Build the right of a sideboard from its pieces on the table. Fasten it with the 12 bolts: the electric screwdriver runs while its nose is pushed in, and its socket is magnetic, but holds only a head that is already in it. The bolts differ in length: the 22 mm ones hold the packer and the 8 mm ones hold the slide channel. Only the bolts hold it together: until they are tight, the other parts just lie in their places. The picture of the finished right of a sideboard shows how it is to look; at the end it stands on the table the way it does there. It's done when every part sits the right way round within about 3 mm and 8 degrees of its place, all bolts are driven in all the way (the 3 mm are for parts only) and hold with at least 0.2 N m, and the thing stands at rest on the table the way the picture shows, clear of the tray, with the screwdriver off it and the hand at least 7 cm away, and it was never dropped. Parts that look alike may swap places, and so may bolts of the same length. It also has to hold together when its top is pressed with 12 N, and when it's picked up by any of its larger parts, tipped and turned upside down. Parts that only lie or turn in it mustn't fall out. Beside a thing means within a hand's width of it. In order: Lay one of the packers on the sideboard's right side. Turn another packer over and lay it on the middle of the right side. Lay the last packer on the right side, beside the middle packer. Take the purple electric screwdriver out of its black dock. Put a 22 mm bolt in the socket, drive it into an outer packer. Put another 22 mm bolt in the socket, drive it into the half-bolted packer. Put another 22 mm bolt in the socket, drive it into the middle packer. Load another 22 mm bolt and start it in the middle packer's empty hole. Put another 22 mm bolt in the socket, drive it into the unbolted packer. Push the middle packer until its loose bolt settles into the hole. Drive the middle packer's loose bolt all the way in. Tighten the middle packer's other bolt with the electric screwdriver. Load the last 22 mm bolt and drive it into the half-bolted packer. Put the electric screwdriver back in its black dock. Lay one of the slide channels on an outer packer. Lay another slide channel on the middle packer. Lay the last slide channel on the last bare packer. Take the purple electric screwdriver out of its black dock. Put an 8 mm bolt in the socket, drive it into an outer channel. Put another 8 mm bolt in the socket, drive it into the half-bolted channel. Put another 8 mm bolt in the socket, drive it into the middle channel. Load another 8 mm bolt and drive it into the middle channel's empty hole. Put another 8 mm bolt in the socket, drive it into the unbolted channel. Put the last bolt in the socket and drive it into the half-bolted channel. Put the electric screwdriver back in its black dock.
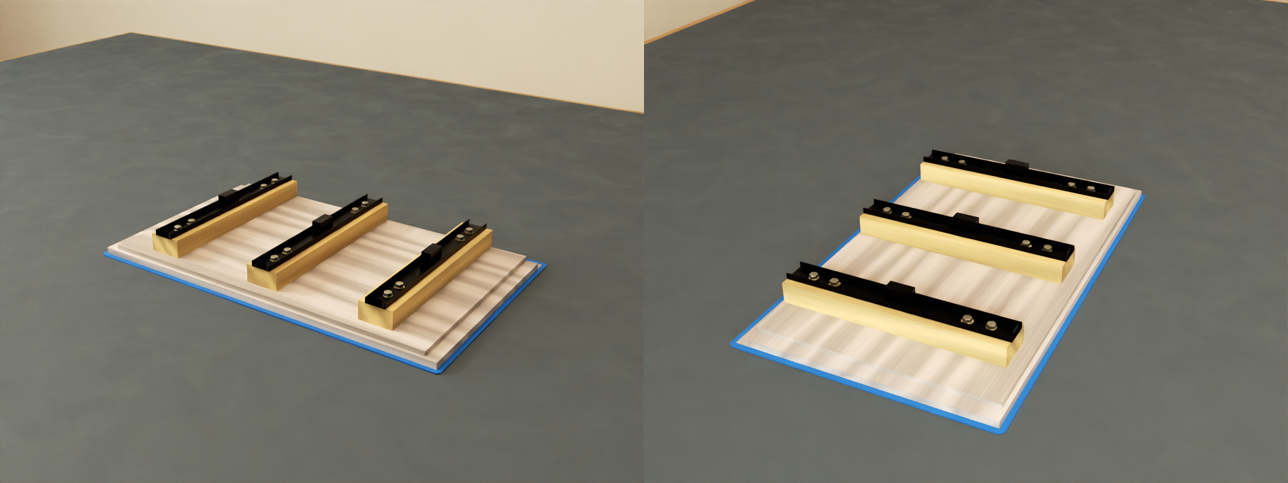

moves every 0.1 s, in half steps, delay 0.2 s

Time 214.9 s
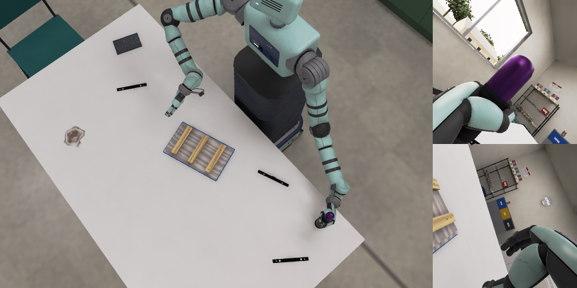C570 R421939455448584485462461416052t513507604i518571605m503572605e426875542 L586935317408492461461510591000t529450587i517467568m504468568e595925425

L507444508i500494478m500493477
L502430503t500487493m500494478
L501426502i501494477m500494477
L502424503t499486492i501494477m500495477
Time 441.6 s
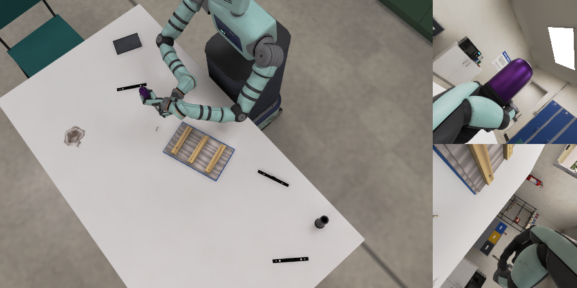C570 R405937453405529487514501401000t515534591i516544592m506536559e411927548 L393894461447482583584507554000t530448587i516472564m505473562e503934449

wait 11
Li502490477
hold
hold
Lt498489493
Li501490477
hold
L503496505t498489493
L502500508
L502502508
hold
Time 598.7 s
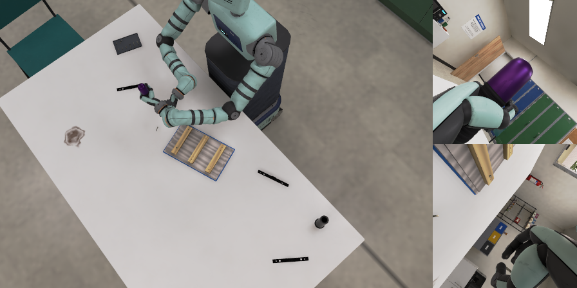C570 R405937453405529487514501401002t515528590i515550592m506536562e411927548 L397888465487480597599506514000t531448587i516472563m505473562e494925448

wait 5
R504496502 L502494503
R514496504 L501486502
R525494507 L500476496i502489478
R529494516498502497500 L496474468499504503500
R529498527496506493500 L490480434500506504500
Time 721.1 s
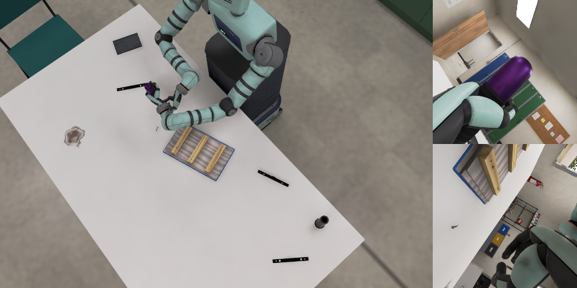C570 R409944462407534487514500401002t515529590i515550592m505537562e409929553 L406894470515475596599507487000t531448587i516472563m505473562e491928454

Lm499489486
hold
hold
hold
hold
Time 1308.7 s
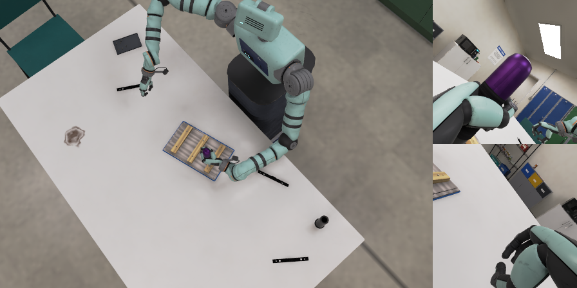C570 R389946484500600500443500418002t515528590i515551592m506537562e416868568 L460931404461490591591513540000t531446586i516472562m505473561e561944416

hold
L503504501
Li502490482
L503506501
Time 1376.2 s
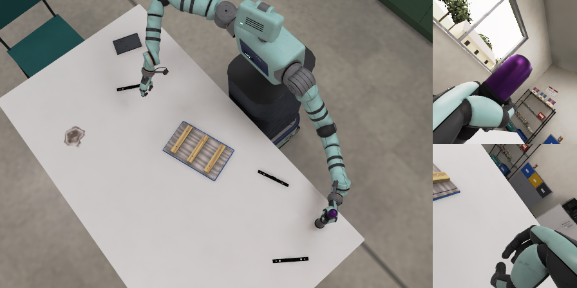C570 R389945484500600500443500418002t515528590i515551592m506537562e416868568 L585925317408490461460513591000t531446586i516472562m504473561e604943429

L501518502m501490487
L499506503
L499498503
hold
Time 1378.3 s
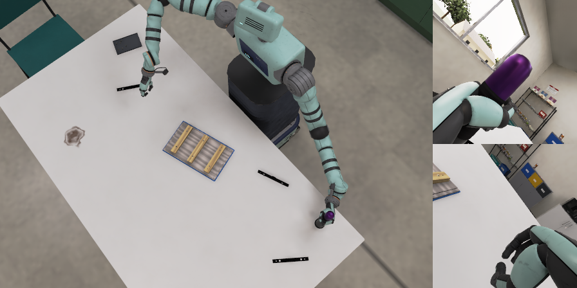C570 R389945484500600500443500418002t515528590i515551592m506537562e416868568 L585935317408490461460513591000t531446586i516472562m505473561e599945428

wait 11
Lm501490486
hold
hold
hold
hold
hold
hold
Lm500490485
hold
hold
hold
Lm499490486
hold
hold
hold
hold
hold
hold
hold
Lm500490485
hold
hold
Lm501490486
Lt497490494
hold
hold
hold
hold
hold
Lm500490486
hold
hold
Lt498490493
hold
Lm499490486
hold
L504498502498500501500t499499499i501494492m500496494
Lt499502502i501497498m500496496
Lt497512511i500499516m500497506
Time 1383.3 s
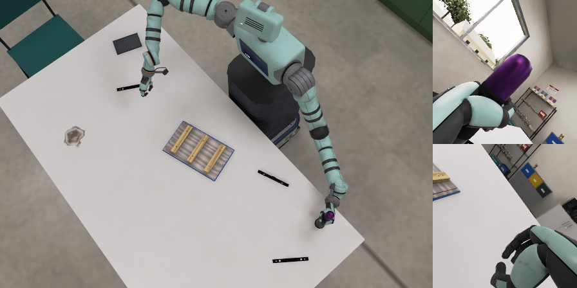C570 R389945484500600500443500418002t515528590i515551592m506537562e416868568 L585935317408489462460513591000t531446586i516471562m504473561e598945428

Lt491536519i501479538m500480531
Lt488550515i503453541m499458541
Lt488542507i503447525m499444533
Lt492527500i500464506m499456514
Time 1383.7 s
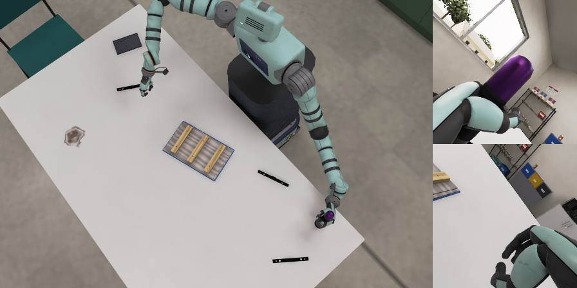C570 R389945484500600500443500418002t515528590i515551592m506537562e416868568 L586935318408489461460513591000t527469602i517463591m504465582e598945428

Lt492518497i499482498m500481502
Li498492498m500490499
Li499494498
Lt499502499i500497499
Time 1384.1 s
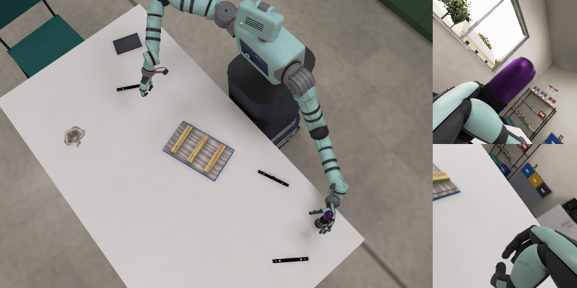C570 R389945484500600500443500418002t515528590i515551592m506537562e416868568 L586936317408489461460513591081t514508604i518414605m504415606e598945428

L503496505
L508496507
L514496508
L520496511
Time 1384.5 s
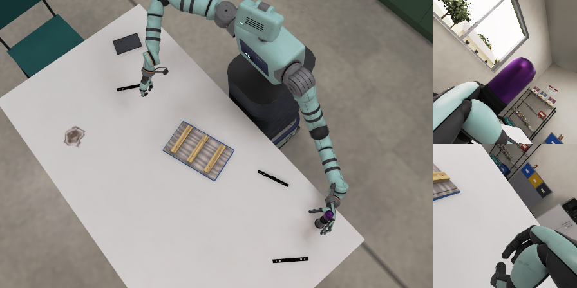C570 R389945484500600500443500418002t515528590i515551592m506537562e416868568 L586935318408489461460513591081t513510603i518411604m504411605e599945429

L532496516
L547496522
L554496527
L555496529
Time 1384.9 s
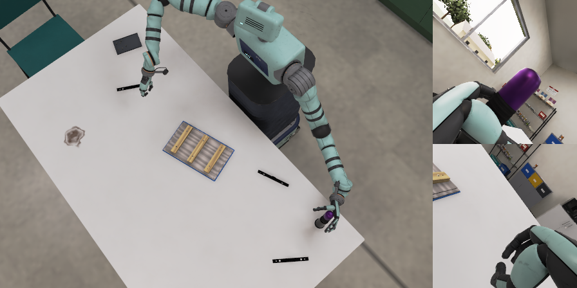C570 R389945484500600500443500418002t515528590i515551592m506537562e416868568 L593935321408489461460513591081t513510603i518411604m504411605e602945431

L554496527
L554498527
L548496524
L538494518
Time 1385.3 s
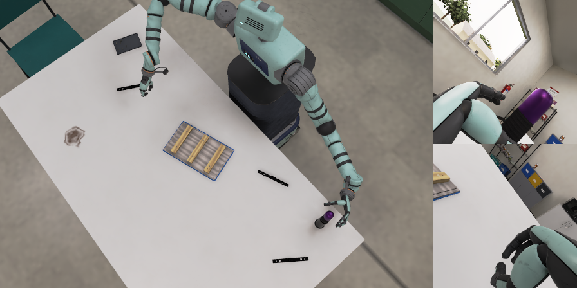C570 R389945484500600500443500418002t515528590i515551592m506537562e416868568 L606935327408489461460513591081t513510603i518411604m504410605e608943434

L523496512
hold
L502496503
hold
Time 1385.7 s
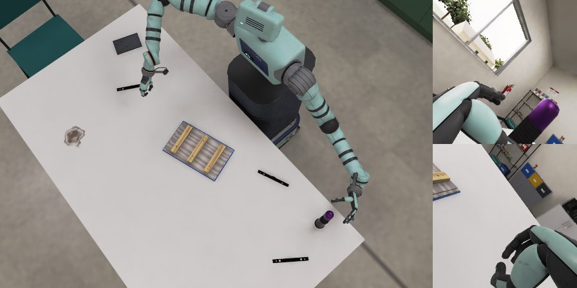C570 R389945484500600500443500418002t515528590i515551592m506537562e416868568 L611935329408489461460513591081t513510603i518411604m504410605e610942435

hold
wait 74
L519496517
L544496537
L558496550
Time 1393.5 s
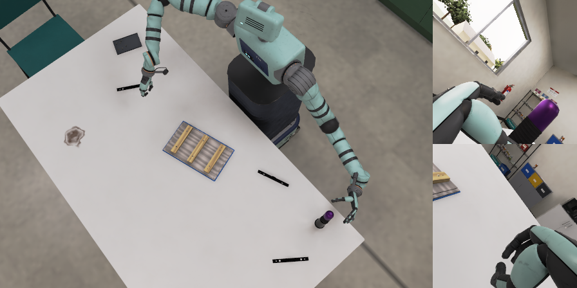C570 R389945484500600500443500418002t515528590i515551592m506537562e416868568 L613935331408489461460513591081t513510603i518411604m504410605e611942436

L559498552
L540498537500500500500e507502517
L516496516
hold
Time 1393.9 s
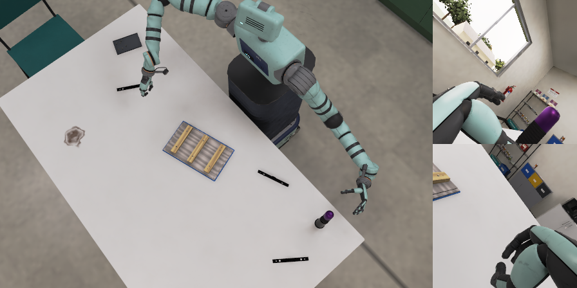C570 R389945484500600500443500418002t515528590i515551592m506537562e416868568 L624935340408490461460513591081t513510603i518411604m504410605e615941442

hold
hold
hold
B500494500
B500482500
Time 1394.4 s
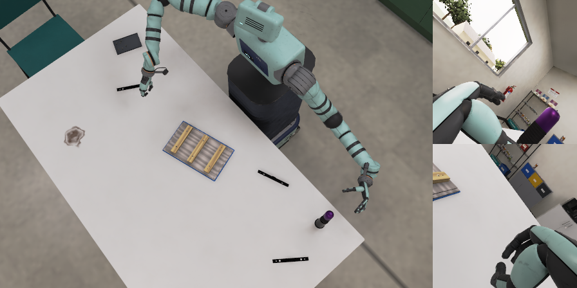C570 R389945484500600500443500418002t515528590i515551592m506537562e416868568 L624935341408490461460513591081t513510603i518411604m504410605e615942442

B500467501
B500455501
B500449500
B499448500
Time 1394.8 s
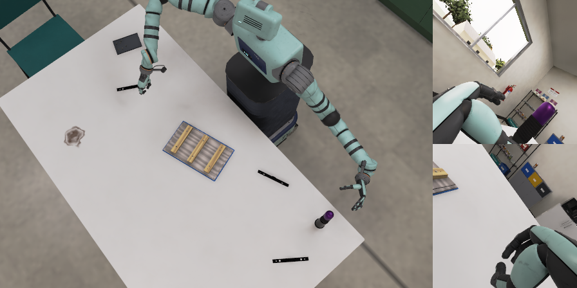C570 R385945489499600501443500418002t515528590i515551592m506537562e411868574 L620936345408489461460513591081t513510603i518411604m504410605e610942449

B499453500
B500464500
B500478500
L507508492
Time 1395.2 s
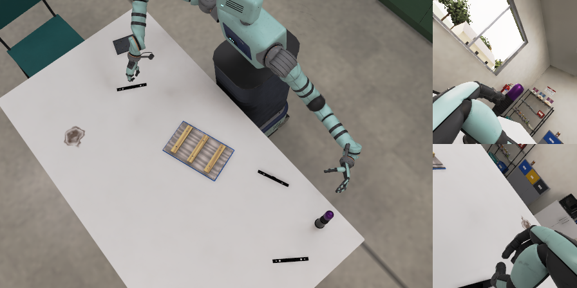C570 R368946509500600500443500418002t515528590i515551592m506537562e395868593 L603934366408490461460514591081t513510603i518411604m504410605e593942468

hold
hold
hold
hold
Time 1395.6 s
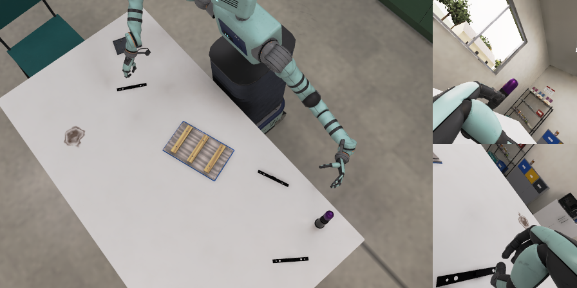C570 R367945510499600500443500418002t515528590i515551592m506537562e393868595 L602936368409489461460513591081t513510603i518411604m504410605e592942469

hold
hold
hold
hold
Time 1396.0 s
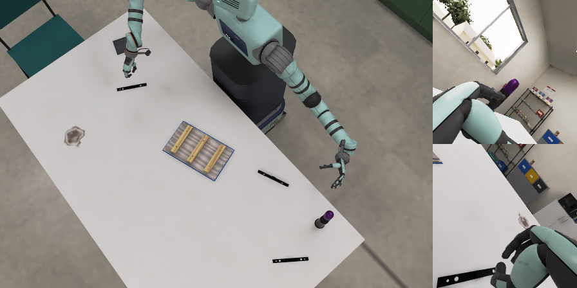C570 R366946511500600500443500418002t515528590i515551592m506537562e393868595 L601935368408490461460513591081t513510603i518411604m504410605e592942469

hold
hold
hold
Rt499499501i499502502
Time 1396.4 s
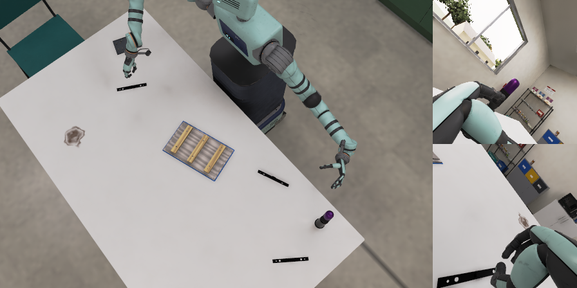C570 R366945511500600500443500418002t515528590i515551592m506537562e393868595 L602935368409490461460513591081t513510603i518411604m504410605e592942469

Rt500493508i498509509
Rt499480514i497523514
Rt500471513i498532510
Rt500470506i500527503
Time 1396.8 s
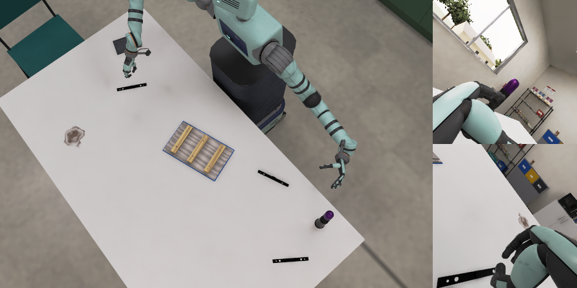C570 R366945511500600500443500418009t515524595i514557598m506537562e393868595 L602935368408490461460513591081t513510603i518411604m504410605e592942469

Rt499479500i501515498
Rt498489498
hold
Ri500502499
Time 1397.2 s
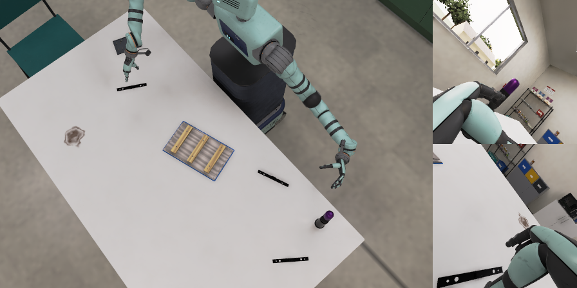C570 R366945511500600500443500418055t514494605i513587605m506537562e393868595 L602935368408490461460513591081t513510603i518411604m504410605e592942469

hold
hold
hold
R501500502500498500500t500504501i500499500
R498506501500488500500
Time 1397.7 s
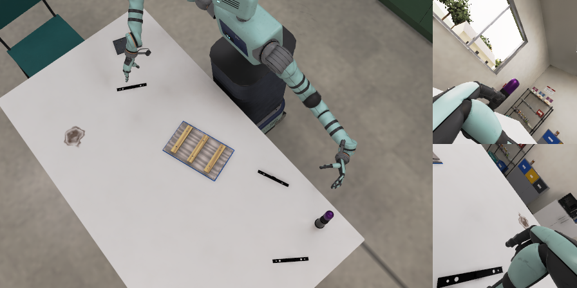C570 R366945511500600500443500418059t513490603i513585605m506537562e393868595 L602935368409490461460513591081t513510603i518411604m504410605e592942469

R496512500500476500500t500507501i500498500
R493520499500462500500t500507500i500498499
R488526500500452500500t500509500i500496499
R486526499500450500500t500512500i500494499
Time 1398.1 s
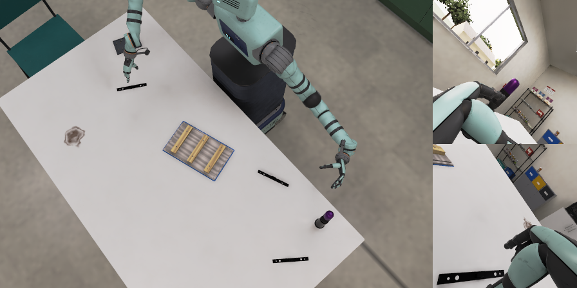C570 R365949511500600501459501409048t513497604i513579607m506537562e393869593 L602935368408490461460513591081t513510603i518411604m504410605e592942469

R488526500500450500500t500513500
R490528499500448500500t500512500i500493499
R490528499497450499500t500511500i500491499
R493520499497458499500t500510500i500490500
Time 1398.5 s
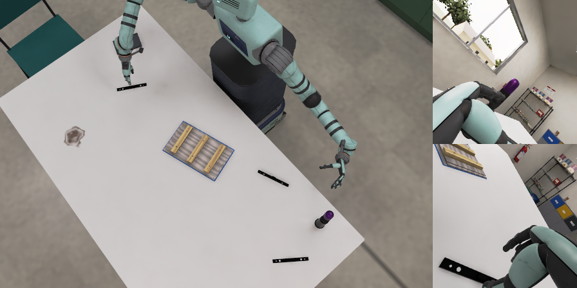C570 R362955510500600501496501400031t513510604i513572606m506537562e391880591 L602935368408490461460513591081t513510603i518411604m504410605e592942469

R497512502498472501500t500508500i500488500
R499504503498486501500t500509500i500488500
Rt500502499i500496499
Rt501514496i502486496m500500499
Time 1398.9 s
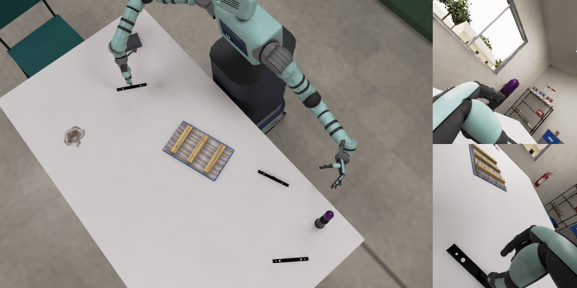C570 R361959510500600500519500402014t513521605i513558606m506537562e391888588 L602935368408490461460513591081t513510603i518411604m504410605e592942469

Rt503525490i504476490m500500497
Rt504531486i505471486
Rt503522489i504480489m500500497
Rt502518491i503484491m500500497
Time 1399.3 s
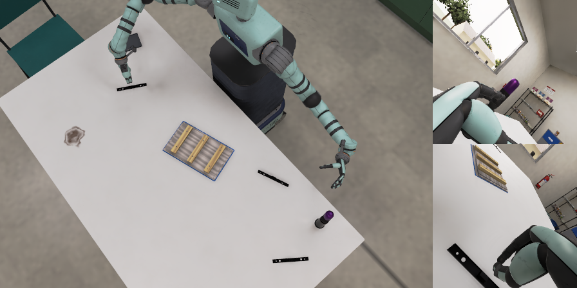C570 R361959510500600500519500402000t514536600i515543601m506537559e391888588 L602935368408490461460513591081t513510603i518411604m504410605e592942469

Rt502516493i503485493
Rt499489504i498510504m499500500
Rt499489504m499500505
hold
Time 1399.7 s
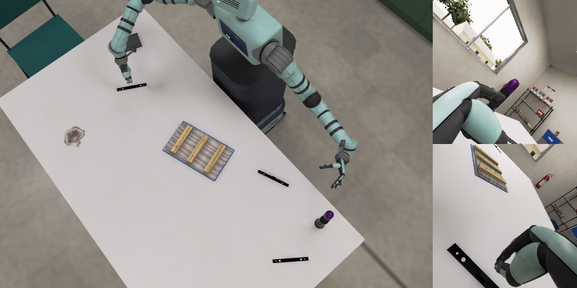C570 R361959510500600500519500402000t513536601i515543602m506537557e391888588 L602935368409490461460513591081t513510603i518411604m504410605e592942469

Rt500495501m500500504
hold
hold
hold
hold
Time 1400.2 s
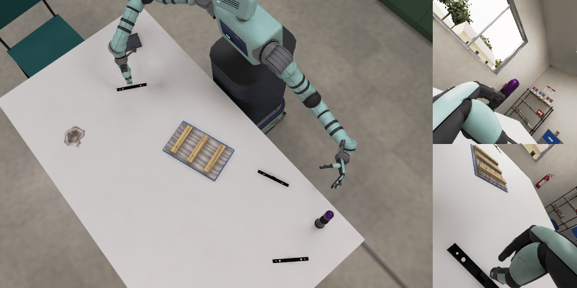C570 R361959510500600500519500402006t513526604i513553605m505537562e391888588 L602935368408490461460513591081t513510603i518411604m504410605e592942469

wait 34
R498506501
R492534498503500501500
R486556496
R487554498
R493540499e502526478
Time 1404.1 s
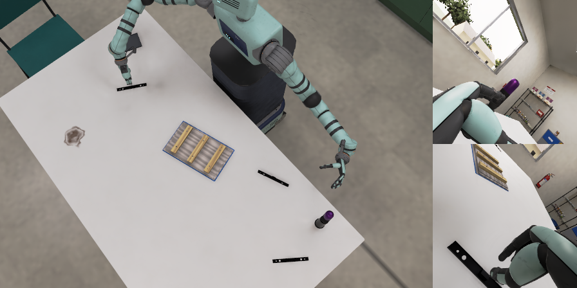C570 R360963510500600501519501402006t513526604i513553605m505537562e391891586 L602935368409490461460513591081t513510603i518411604m504410605e592942469

R497526499
R500516500
R501508502
hold
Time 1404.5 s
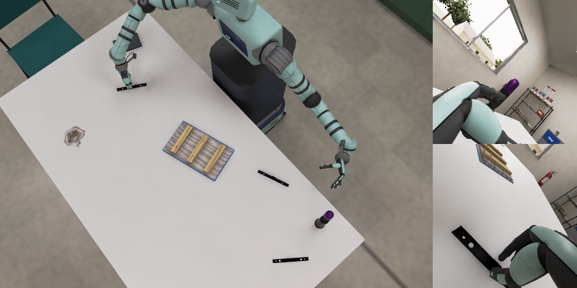C570 R358973509500600501519501402006t513526604i513553605m505537562e392898581 L602935368408490461460513591081t513510603i518411604m504410605e592942469

hold
Rt500503500i500497500
Rt500504500i500496500
Rt500502500
Ri500499500
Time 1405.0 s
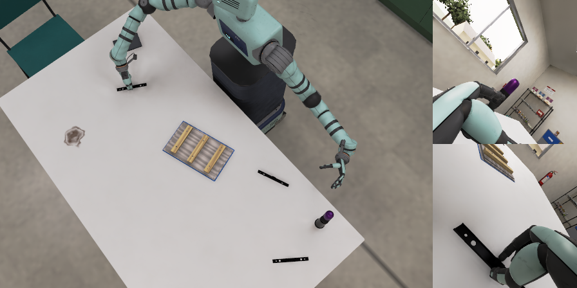C570 R358974509500600501519501402005t513527604i513552605m505537562e392898581 L602935368409490461460513591081t513510603i518411604m504410605e592942469

Rt501505498i501495498m500500498
Rm500500497
Rt500506498i501494498
Rm500500497
hold
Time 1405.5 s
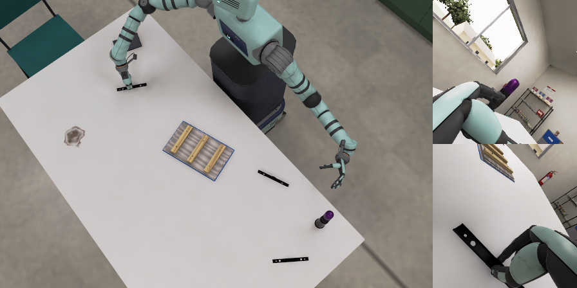C570 R358974509500600501519501402000t513530603i514547604m505537560e392898581 L602935368409490461460513591081t513510603i518411604m504410605e592942469

Rm500500497
hold
Rm500500497
hold
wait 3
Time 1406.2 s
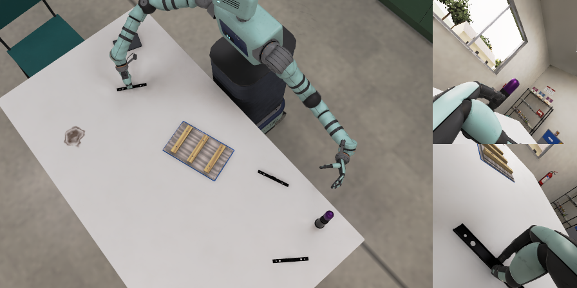C570 R358974509500600501519501402000t513530603i514547604m505537555e392898581 L602935368409490461460513591081t513510603i518411604m504410605e592942469

hold
hold
hold
hold
hold
hold
hold
Rt501504499
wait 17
R502486503
R500464504
R498452505500512500500
R498454508500528500500
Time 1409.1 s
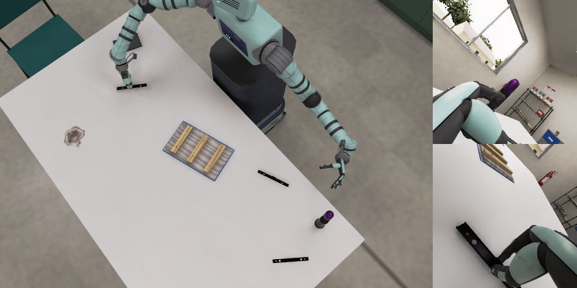C570 R358970509499600501519501402000t514530603i514547604m505537555e392896583 L602935368408490461460513591081t513510603i518411604m504410605e592942469

R496464514499542498500
R494476515499550498500e499446519
R492482514500554500500
R492484514500556500500t499503500
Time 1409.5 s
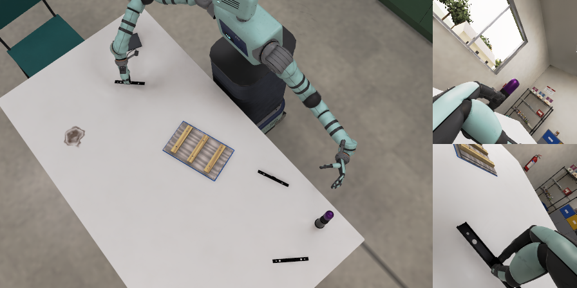C570 R357963511500600501489501401000t514531603i514547604m505537555e391885588 L602935368409490461460513591081t513510603i518411604m504410605e592942469

R495486512500552500500
R498488513500546500500e503436469
R498490513499542498500
R496490514500548500500t501504499i501496499
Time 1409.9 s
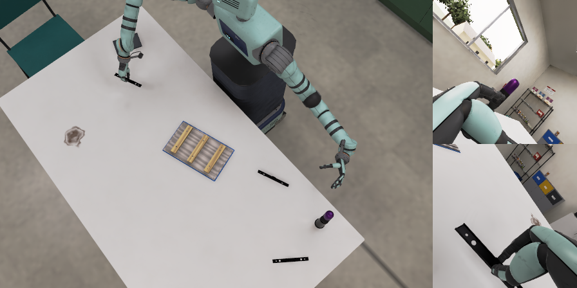C570 R356961513500600501452501412000t513531604i514547604m505537555e391870584 L602935368409490461460513591081t513510603i518411604m504410605e592941469

R493488516500556500500
R489484518498560501500
R493488516500560500500i500496499
R494488515500560500500
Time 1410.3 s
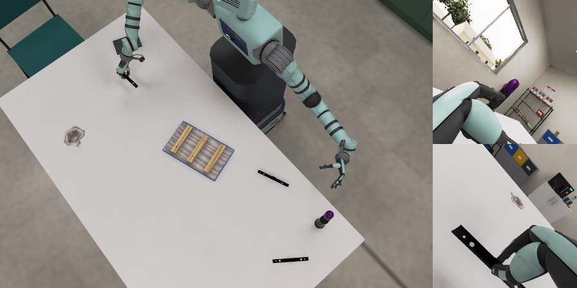C570 R354959516501600500421501438000t513531604i514547604m505537555e392872589 L602935368408490461460513591081t513510603i518411604m504410605e592941469

R493490516501560502500e495498480
R493492516500560500500t500505499
R492492514500560500500
R493488516500560500500
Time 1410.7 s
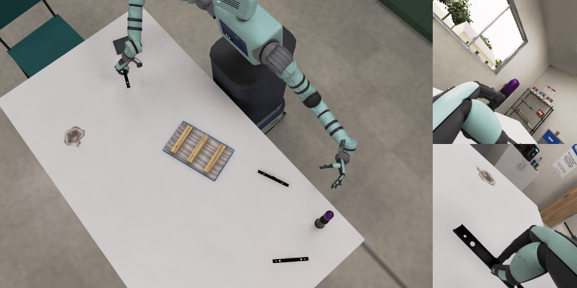C570 R353957519501600499403500474000t513531604i514547605m505537555e391872587 L602936368409490461460513591081t513510603i518411604m504410605e592942469

R494490517502560499500i501495499
R494490517502560499500
R494490515502560499500e500494456
R496492514502550499500t501506498i501494498
